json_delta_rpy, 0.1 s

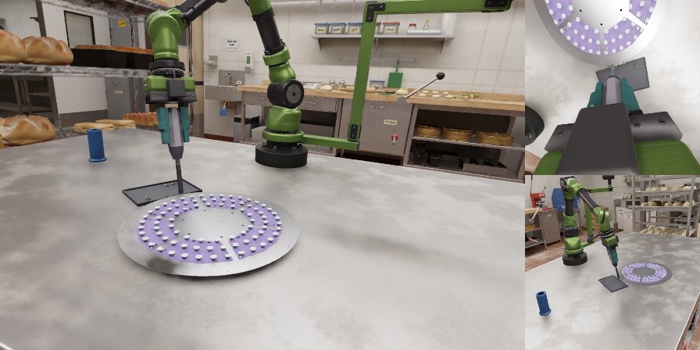R 402 -102 129, 11 18 -98, 85 -53 0, 30. Camera 933 319 263, -88 -36 -30, -39 92 5

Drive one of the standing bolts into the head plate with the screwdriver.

{"arm": {"position": {"x": -0.5, "y": -0.6, "z": -0.8}, "grip": 0.00}}
